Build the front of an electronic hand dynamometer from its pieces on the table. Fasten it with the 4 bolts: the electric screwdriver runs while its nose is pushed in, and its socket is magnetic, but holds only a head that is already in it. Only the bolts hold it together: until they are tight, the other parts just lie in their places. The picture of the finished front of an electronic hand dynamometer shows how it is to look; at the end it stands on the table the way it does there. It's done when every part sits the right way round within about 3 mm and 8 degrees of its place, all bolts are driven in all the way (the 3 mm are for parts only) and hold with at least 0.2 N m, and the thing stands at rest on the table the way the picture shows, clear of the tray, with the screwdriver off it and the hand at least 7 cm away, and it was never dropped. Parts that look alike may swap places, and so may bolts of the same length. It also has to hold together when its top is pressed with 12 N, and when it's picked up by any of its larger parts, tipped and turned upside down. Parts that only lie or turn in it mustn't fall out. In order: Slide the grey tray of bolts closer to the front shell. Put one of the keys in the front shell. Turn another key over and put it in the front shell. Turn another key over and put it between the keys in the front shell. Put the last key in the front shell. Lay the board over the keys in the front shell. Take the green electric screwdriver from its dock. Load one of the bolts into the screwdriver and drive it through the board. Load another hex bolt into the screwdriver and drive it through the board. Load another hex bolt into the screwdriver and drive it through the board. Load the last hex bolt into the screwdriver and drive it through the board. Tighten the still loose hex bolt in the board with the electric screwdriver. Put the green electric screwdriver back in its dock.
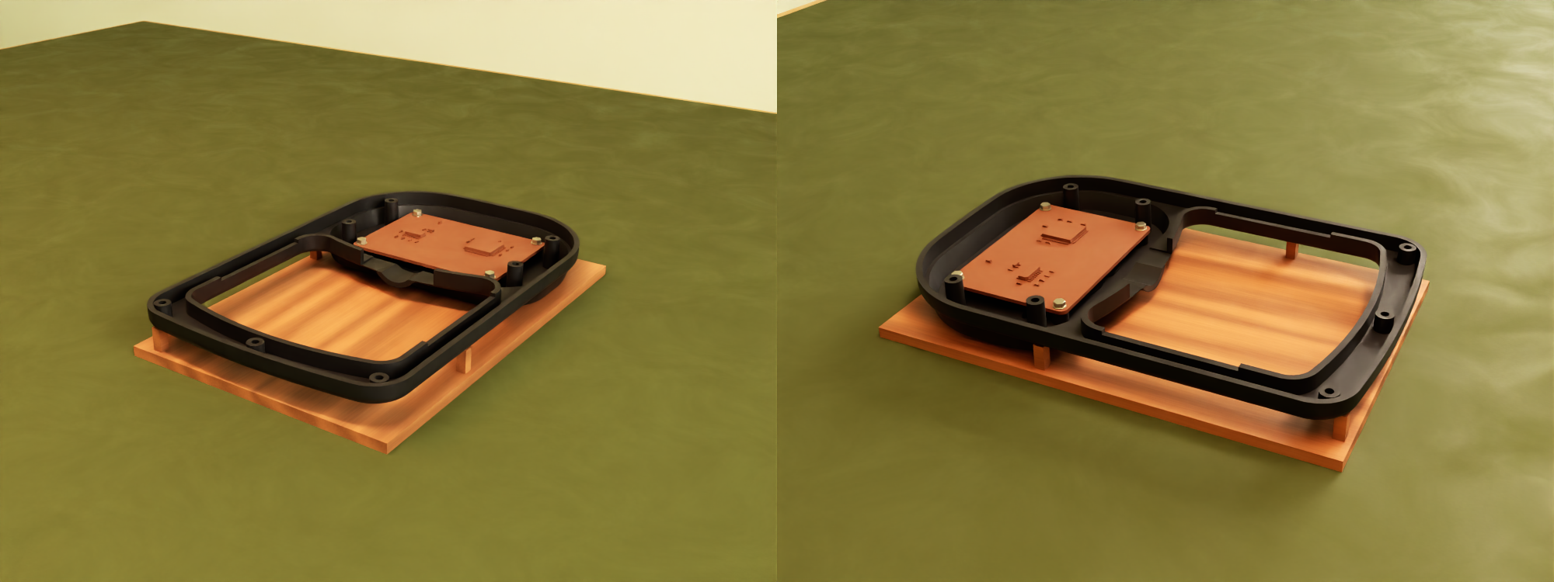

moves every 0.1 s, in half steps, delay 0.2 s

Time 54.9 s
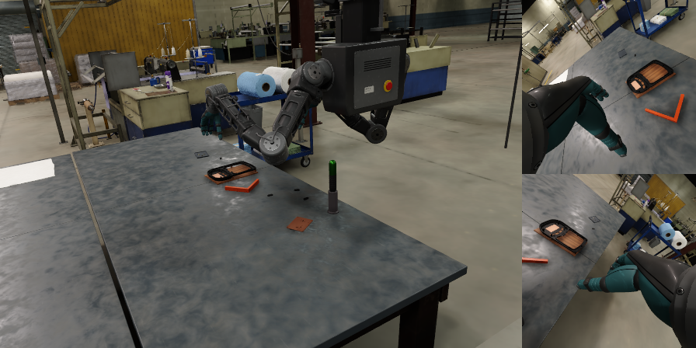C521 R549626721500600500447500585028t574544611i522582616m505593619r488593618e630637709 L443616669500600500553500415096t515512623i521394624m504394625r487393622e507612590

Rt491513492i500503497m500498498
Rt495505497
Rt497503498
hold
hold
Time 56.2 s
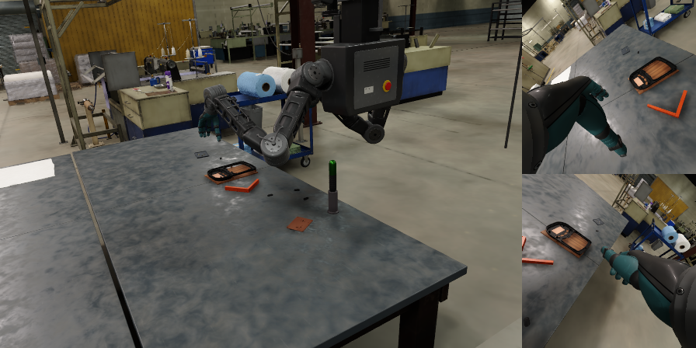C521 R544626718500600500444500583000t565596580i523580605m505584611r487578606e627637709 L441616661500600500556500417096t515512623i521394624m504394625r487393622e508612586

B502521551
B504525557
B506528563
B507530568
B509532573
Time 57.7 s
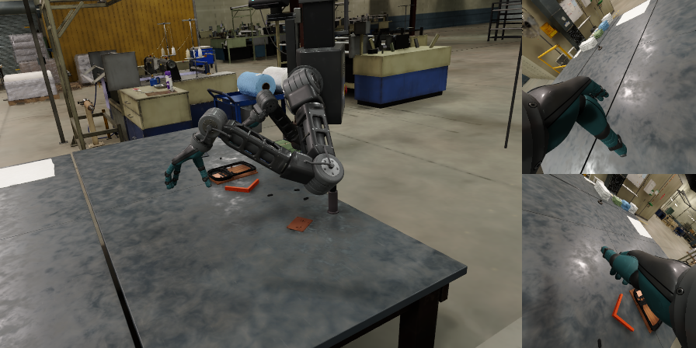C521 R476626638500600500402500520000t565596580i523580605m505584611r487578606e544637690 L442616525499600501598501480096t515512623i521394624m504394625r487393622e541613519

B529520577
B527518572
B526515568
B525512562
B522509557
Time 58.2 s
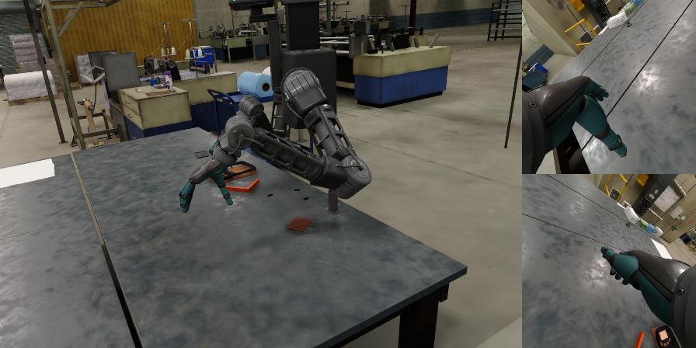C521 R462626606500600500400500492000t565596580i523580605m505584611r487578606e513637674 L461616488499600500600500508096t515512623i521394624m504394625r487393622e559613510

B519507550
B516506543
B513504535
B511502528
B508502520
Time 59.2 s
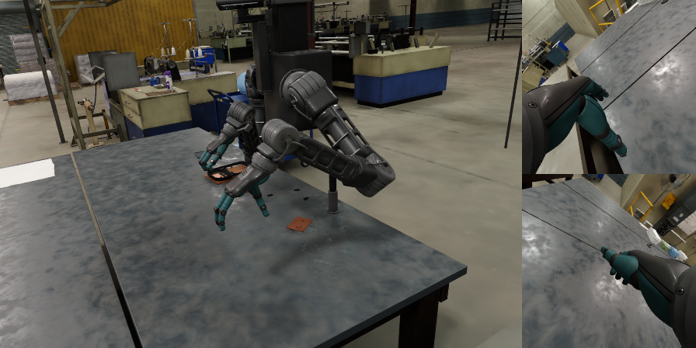C521 R457626581500600500405500469000t565596580i523580605m505584611r487578606e488637658 L484616467500600500595500532096t515512623i521394624m504394625r487393622e575612511

hold
hold
hold
hold
hold
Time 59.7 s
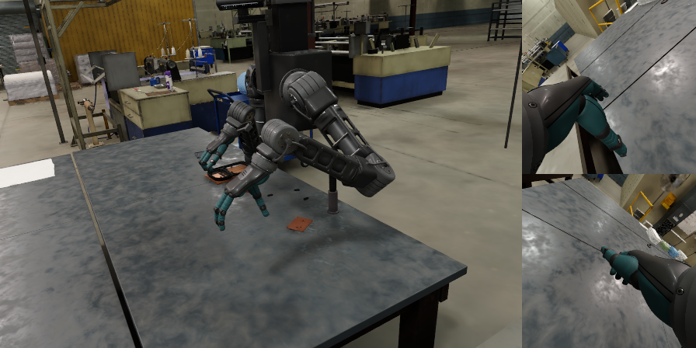C521 R457626582500600500405500469000t565596580i523580605m505584611r487578606e488637658 L484616467500600500595500531096t515512623i521394624m504394625r487393622e575612511

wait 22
R500502502502498502500
R498506504504496504500
R498510508508494506500
R495514512512492509500
R493518516516490511500
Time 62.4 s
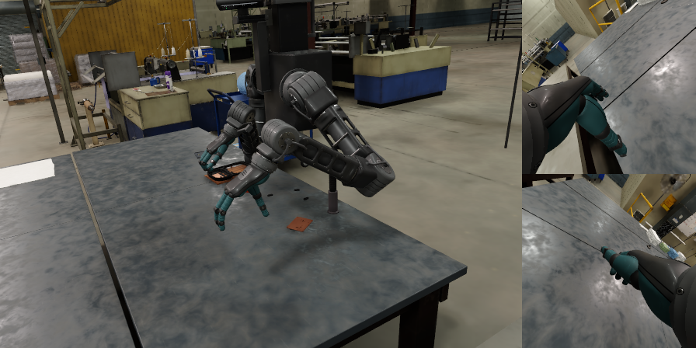C521 R457627582499600501406499467000t565596580i523580605m505584611r487578606e488637659 L484616467500600500595500531096t515512623i521394624m504394625r487393622e575612511

R491522520517486515500e469500529
R489526524521484517500
R485530529525484519500
R482534533529482519500e456492542
R478536541533480522500
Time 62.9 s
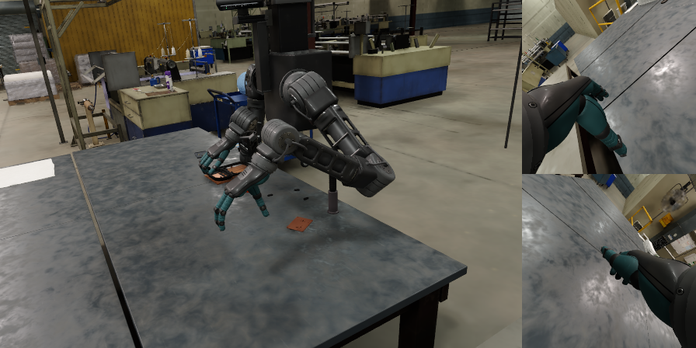C521 R455632587486598515410494457000t565596580i523580605m505584611r487578606e482637665 L484616467500600500595500531096t515512623i521394624m504394625r487393622e575613511

R472538549537480522500e448486552
R467540557541480522500
R461540564545480524500e445476559
R455538572549480524500
R450538582553480525500e443464567
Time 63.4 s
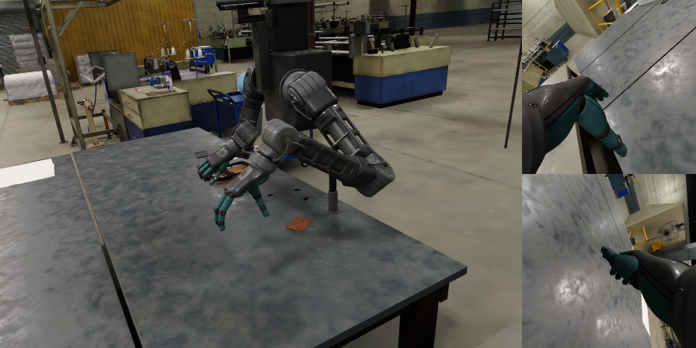C521 R447641599464584539420494440000t565596580i523580605m505584611r487578606e469635678 L484616467500600500595500531096t515512623i521394624m504394625r487393622e575612511

R446534592555482523500
R439530601555486523500e448450576
R437526611553490525500e452444578
R436520619551494524500e460438580
R440514627547498526500e470436583
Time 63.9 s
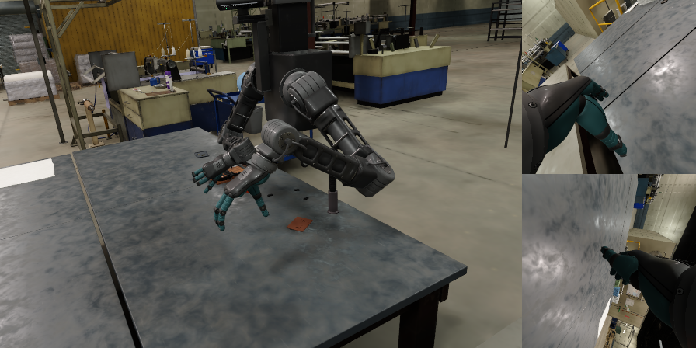C521 R433649623440548563432510428000t565596580i523580605m505584611r487578606e456625697 L484616467500600500595500531096t515512623i521394624m504394625r487393622e575612511

R446508632539500528500e480432583
R453502638527500529500e492430586
R463498640517500531500e502426586
R471496645509500530500e512424583
R477494647501500528500e522420579
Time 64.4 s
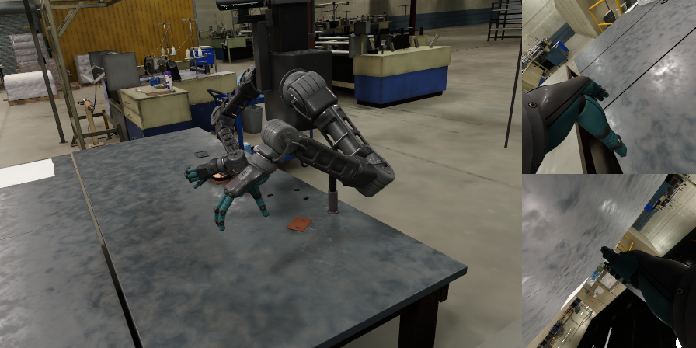C521 R418650657431506572430519432000t565596580i523580605m505584611r487578606e449607719 L484616467500600500595500531096t515512623i521394624m504394625r487393622e575613511

R481494655497502524500e530418576
R476496671493508520500e537418570
R465500701489522516500
R451496734483542513500e545418556
R452488750477558513500
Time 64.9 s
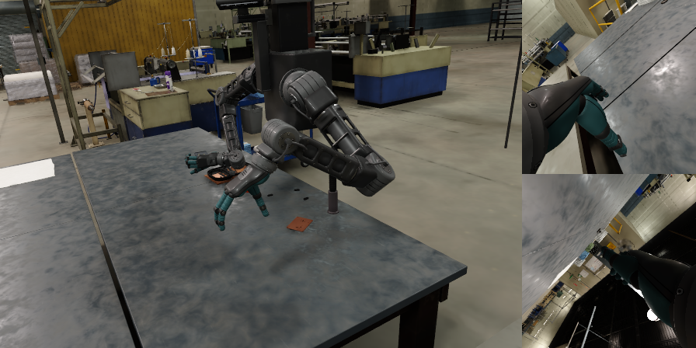C521 R411648697433489574426503433000t565596580i523580605m505584611r487578606e455586739 L484616467500600500595500531096t515512623i521394624m504394625r487393622e575612511

R461478738471566517500
R478474715469566521500
R493472694465564524500
R502474680461560528500
R506478668458556534500
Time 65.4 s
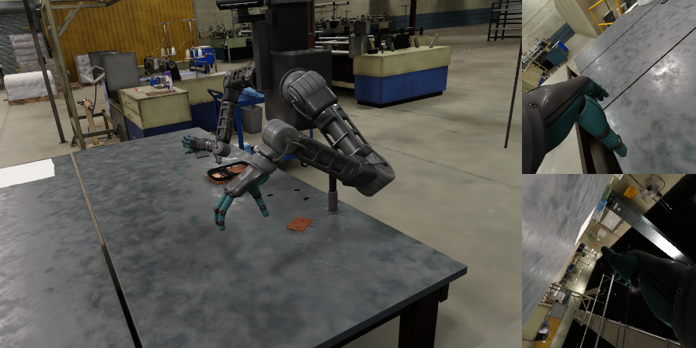C521 R403646754471498596406483471000t565596580i523580605m505584611r487578606e466569750 L484616467500600500595500531096t515512623i521394624m504394625r487393622e575612511

R507484656454552540500
R503490640448546544500
R496496618448536546500e524484509
R488502594452526544500 Le500502498
R481504571456520542500
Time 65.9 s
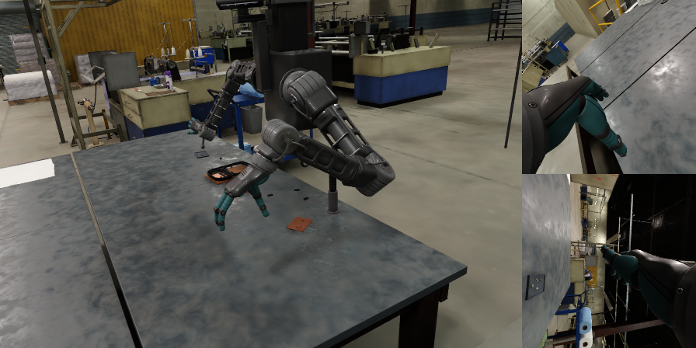C521 R406641802519537591419454536000t565596580i523580605m505584611r487578606e472560753 L484616467500600500595500531096t515512623i521394624m504394625r487393622e575612511

R479498559460516540500
R478500549464510536500
R478494543470508535500
R476492535472506533500
R479488529477506531500
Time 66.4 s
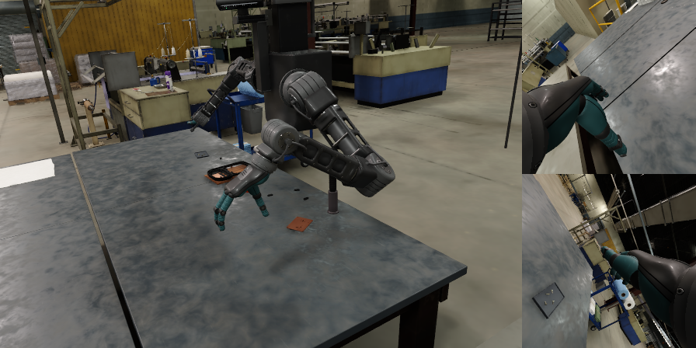C521 R402642822512574566447449567000t565596580i523580605m505584611r487578606e475557754 L484616467500600500595500531096t515512623i521394624m504394625r487393622e575612511

R481486525479506529500
R485488521483504525500
R487488519485502521500
R489488516489502516500
R491490512491502512500
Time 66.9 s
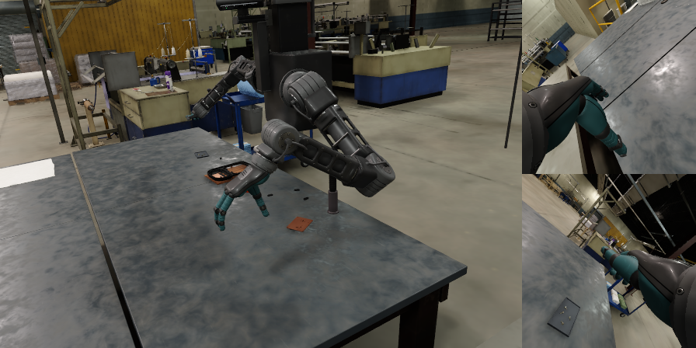C521 R397640829494587549464452580000t565596580i523580605m505584611r487578606e476556754 L484616467500600500595500531096t515512623i521394624m504394625r487393622e575612511

R494494508494502510500
R496496504
hold
hold
hold
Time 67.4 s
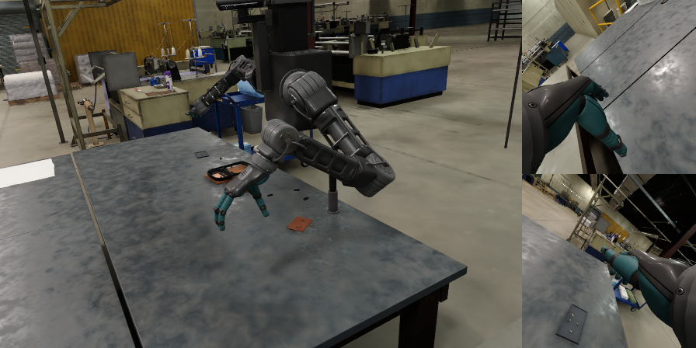C521 R394638831485589543471455584000t565596580i523580605m505584611r487578606e476556755 L484616467500600500595500531096t515512623i521394624m504394625r487393622e575612511

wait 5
R500502500
R500508500e504510500 L500506500
R500516500e504520502 L500518500
R502528500e504530500 L500528500e500528502
R500538500e502538500 L500538500e500536502
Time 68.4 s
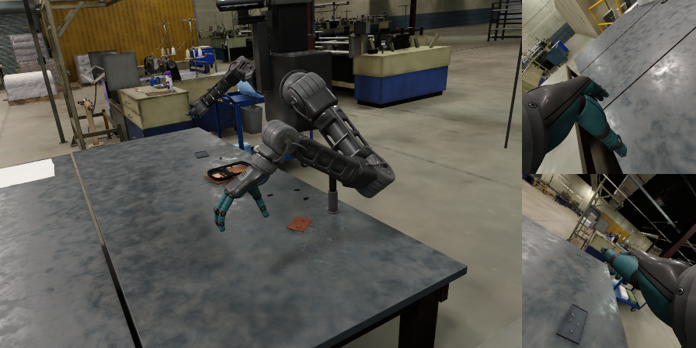C521 R394638831485589543471455584000t565596580i523580605m505584611r487578606e476557755 L484617467500600500595500531096t515512623i521394624m504394625r487393622e575613511

R500550500e500550500 L500550500e500550500
R500556500e502558500 L500558500e500558498
R500562500e502564500 L500562500e500566498
R498568500e500570500 L500568500e500574494
R500572500e500574500 L500572500e502580490
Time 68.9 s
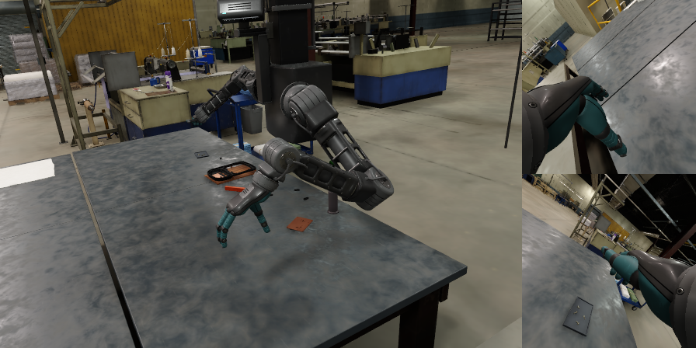C521 R394651831485589543471455584000t565596580i523580605m505584611r487578606e477568755 L484630467500600500595500531096t515512623i521394624m504394625r487393622e575624512

R500576500e500574500 L500574500e505586484
R500576500e500574500 L502576502e507592478
R498572498e502572502 L502572502e509594472
R500568500e504568502 L502568500e510596466
R500562500e502562504 L500562500e510594458
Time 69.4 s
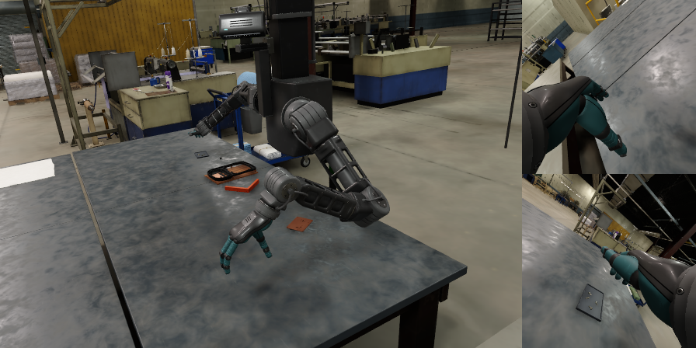C521 R394670831485589543470455584000t565596580i523580605m505584611r487578606e476587754 L484649467500600501595499531096t515512623i521394624m504394625r487393622e574640515

R500554500e504558504 L500556502e512592455
R498546500e506554504 L502546502e514586453
R498538502e506546504 L502536500e514576453
R498526500e506532504 L502524500e514562453
R500512500 L502512500e514548457
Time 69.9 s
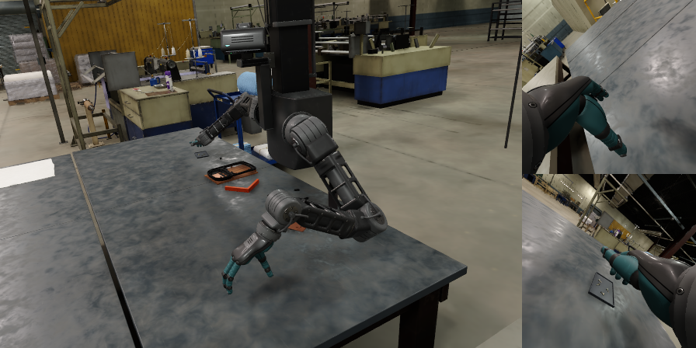C521 R394685831485589543470455584000t565596580i523580605m505584611r487578606e476602754 L484663467501600501595499531096t515512623i521394624m504394625r487393622e573654517

Re502502502 Le512534463
Le507522470
Re484476497
Le502504494
Re490484498 L498502502
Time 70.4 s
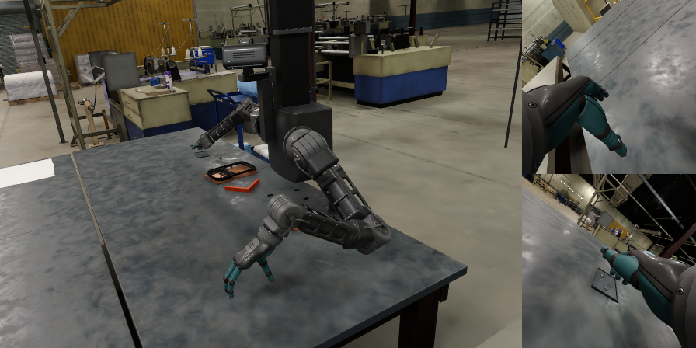C521 R395689832485589543471455584000t565596580i523580605m505584611r487578606e478609755 L484666467500600500595500531096t515512623i521394624m504394625r487393622e575661512

Le498512494
Re494492498
Le498510494
hold
hold
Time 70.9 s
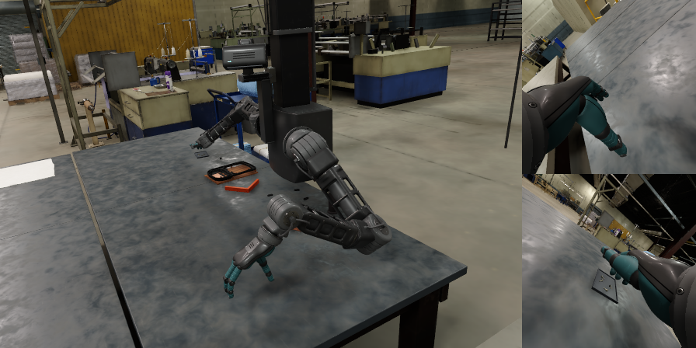C521 R394687831485589543470455584000t565596580i523580605m505584611r487578606e478607755 L484665467500600500595500532096t515512623i521394624m504394625r487393622e575661512

hold
hold
hold
hold
hold
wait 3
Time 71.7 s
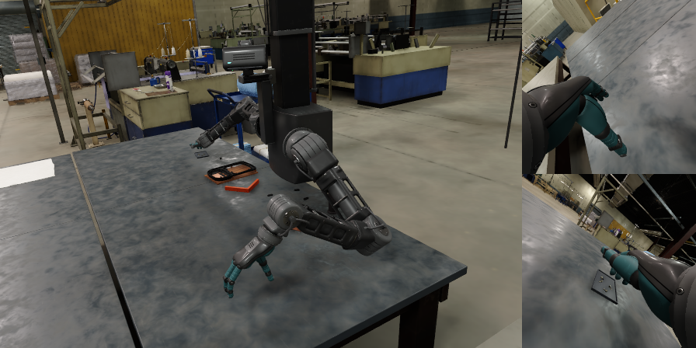C521 R394687831485589543471455584000t565596580i523580605m505584611r487578606e478608755 L484666467500600500595500531096t515512623i521394624m504394625r487393622e575662511

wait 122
R498504502500504498500
R496508502502510494500
R494512502502516490500
R492516504503520486500
R490520506503524484500
R490524508503528482500
R490524506503528482500
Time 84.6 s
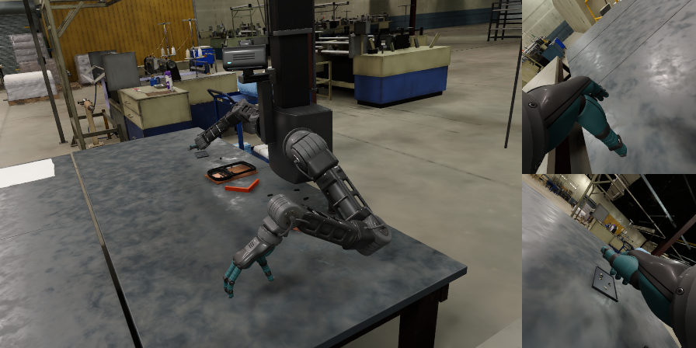C521 R394689832496589545476455586000t565596580i523580605m505584611r487578606e471611753 L484666467500600500595500531096t515512623i521394624m504394625r487393622e575662511

R492520504503524484500
R496518504503518488500
R498516504502512492500
R498518502
R500522500
